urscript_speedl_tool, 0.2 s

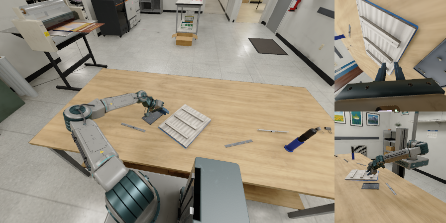R -9 700 647, 70 71 7, -70 66 26, 22. Base. Head -80 47. Camera 784, 0 73 69, 100 0 0

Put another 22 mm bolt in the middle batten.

speedl(in_tool([-0.025, 0.073, -0.054, -0.10, 0.35, 1.33]), a=5)
rq_move(204)
set_base([0.000, 0.000, 0.00])
set_head([0.00, 0.00])
